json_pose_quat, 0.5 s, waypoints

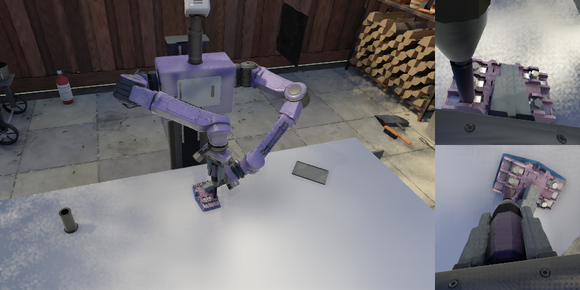R 532 -39 158, 0 0 -100, -81 -59 0, 34. L 492 -60 50, 4 -91 -41, -100 -5 0, 0. Base. Camera 1320 -309 958, -74 25 -62, 29 96 4
{"right": {"position": [0.532, -0.039, 0.158], "rotation": [0.002, 0.892, -0.453, 0.002], "gripper": 0.034}, "left": {"position": [0.492, -0.060, 0.050], "rotation": [0.375, 0.608, -0.578, 0.393], "gripper": 0.000}, "base": [0.000, 0.000, 0.000]}

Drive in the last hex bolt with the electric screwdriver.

{"right": {"position": [0.532, -0.040, 0.154], "rotation": [0.003, 0.891, -0.453, 0.000], "gripper": 0.000}, "left": {"position": [0.493, -0.060, 0.051], "rotation": [0.377, 0.606, -0.577, 0.398]}, "base": [0.000, 0.000, 0.001]}
